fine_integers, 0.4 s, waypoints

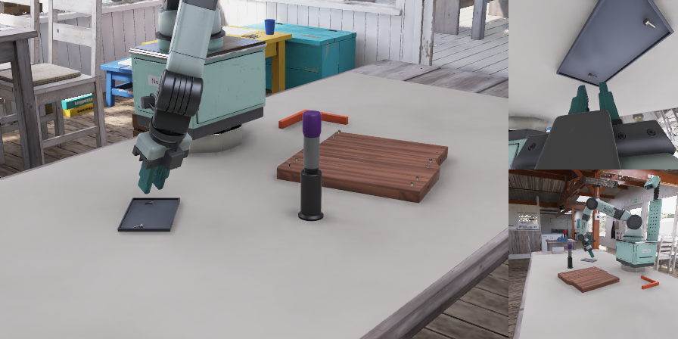R 220 -362 52, -46 5 -88, -10 -99 -1, 21. Camera 1287 -1265 583, -62 70 -34, 75 66 -1
21997,-36221,5185,-30165,1510,7477,2077

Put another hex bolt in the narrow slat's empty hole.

21604,-35452,5013,-29885,-5650,12300,2077
